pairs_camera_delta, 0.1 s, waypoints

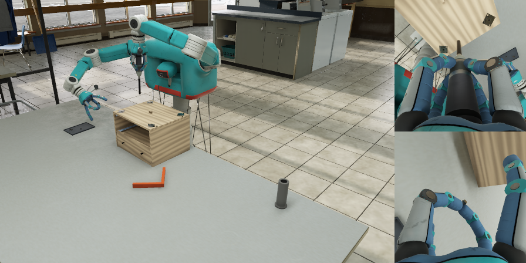R -551 -123 1893, 74 67 -3, -27 25 -93, 0, tips 0 -5 110, 76 0 122, 0 6 110, -76 0 122. L -284 -308 1648, -8 88 47, -54 36 -76, 22, tips 0 15 122, 17 0 122, 0 -20 122, -19 0 122. Base. Camera 1588, 0 -90 -43

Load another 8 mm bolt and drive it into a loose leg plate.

R: position x=+24 y=+0 z=-3 rotation rx=-4.8 ry=+10.6 rz=-4.8 grip=+1 thumb thumb_x=+0 thumb_y=+2 thumb_z=-2 index index_x=+0 index_y=+0 index_z=+0 middle middle_x=+0 middle_y=-6 middle_z=-4 ring ring_x=+0 ring_y=+0 ring_z=+0 | L: position x=-51 y=-4 z=+29 rotation rx=+0.9 ry=-0.7 rz=+0.7 grip=-14 thumb thumb_x=-1 thumb_y=-24 thumb_z=-16 index index_x=-35 index_y=+6 index_z=-27 middle middle_x=-5 middle_y=+30 middle_z=-21 ring ring_x=+37 ring_y=+6 ring_z=-29 | base forward=-1 left=+0 turn_left=+0.0
